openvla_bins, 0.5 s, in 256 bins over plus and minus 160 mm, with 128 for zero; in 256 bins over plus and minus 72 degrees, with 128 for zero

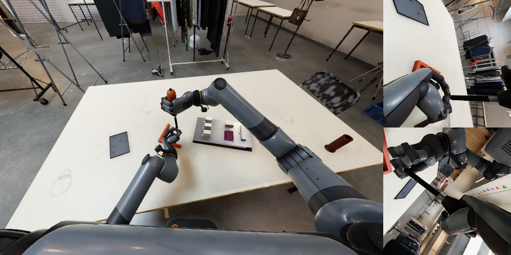R -127 -108 537, -88 -34 34, -47 70 -54, 0, tips 38 58 105, 24 37 70, 6 36 69, -13 33 63. L -70 7 636, 53 -73 43, 67 6 -74, 0, tips 17 -40 107, 24 -50 109, 6 -45 66, -13 -42 58. Base. Camera 601, 0 -64 -77

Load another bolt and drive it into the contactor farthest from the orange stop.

128 128 128 128 128 128 0 128 128 128 128 128 128 128 128 128 128 128 128 130 130 126 128 129 129 0 128 128 128 128 128 128 128 128 128 128 128 128 128 128 128
